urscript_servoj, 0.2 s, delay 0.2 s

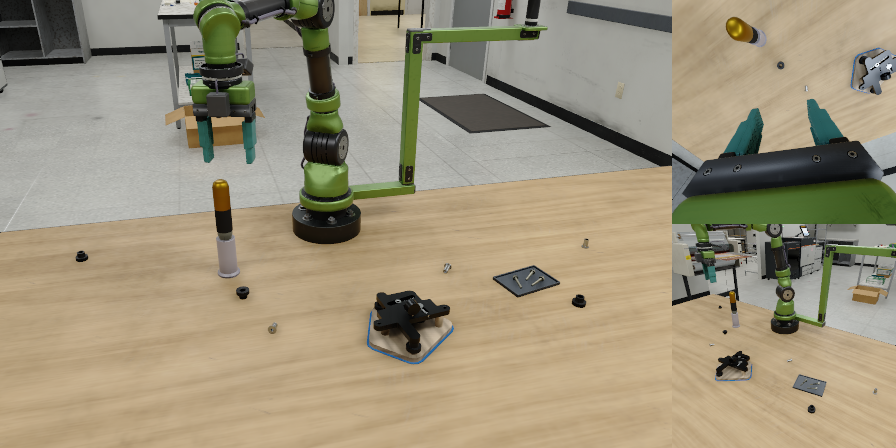R joints 35 6 -4 87 -33 105 -54, 287 -235 1074, -1 1 -100, 32 95 0, 63. Camera 1237 -277 1404, -87 21 -45, 24 97 0
servoj([0.6191, 0.1044, -0.0767, 1.5236, -0.5693, 1.8321, -0.9465])
rq_move(85)

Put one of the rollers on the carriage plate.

servoj([0.6184, 0.1008, -0.1043, 1.8283, -0.3993, 1.4370, -0.5985])
rq_move(151)
